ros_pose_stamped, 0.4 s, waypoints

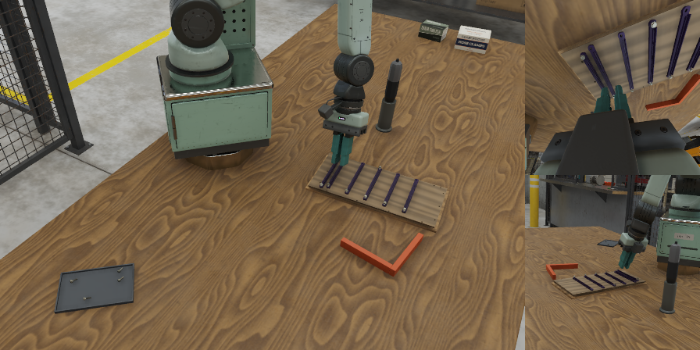R 202 274 66, 30 -15 -94, 73 67 12, 12. Camera 1068 -148 809, -74 19 -65, 24 97 1
pose: {position: {x: 0.2019, y: 0.2741, z: 0.0660}, orientation: {x: 0.406, y: 0.898, z: -0.006, w: 0.167}}
gripper: {position: 0.0122}

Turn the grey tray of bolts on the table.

pose: {position: {x: 0.2574, y: 0.2377, z: 0.0746}, orientation: {x: 0.536, y: 0.832, z: 0.019, w: 0.143}}
gripper: {position: 0.0705}
